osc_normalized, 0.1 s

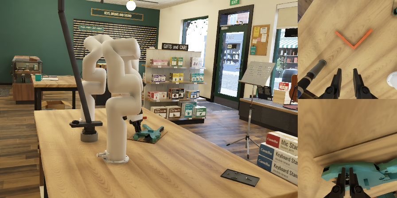R 300 -18 817, 16 -30 -94, 90 44 1, 8. L 431 431 963, 0 0 -100, -69 -72 0, 26. Camera -349 -1552 1293, 42 89 -17, 91 -41 6

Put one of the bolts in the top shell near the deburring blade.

[0.000, 0.000, 0.003, 0.003, -0.004, -0.001, 0.70, 0.000, 0.000, 0.000, 0.000, 0.000, 0.000, 0.41]
